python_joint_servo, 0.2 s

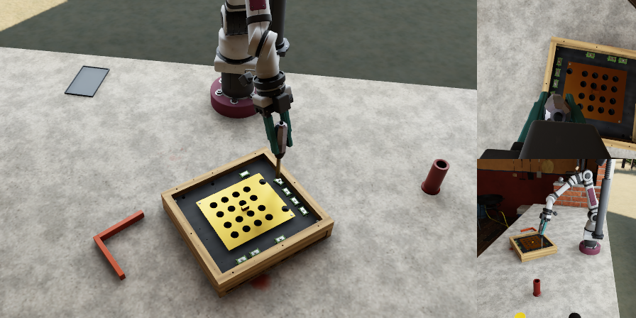R joints -18 12 119 8 38 -50, 364 157 190, 24 25 -94, 70 -71 -1, 29. Camera 1135 169 966, -67 -10 -73, -15 99 0
arm.servo_j([-0.311, 0.201, 2.082, 0.133, 0.656, -0.872])
arm.gripper.move(0.029)

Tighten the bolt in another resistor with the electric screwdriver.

arm.servo_j([-0.328, 0.202, 2.051, 0.107, 0.685, -0.846])
arm.gripper.move(0.000)
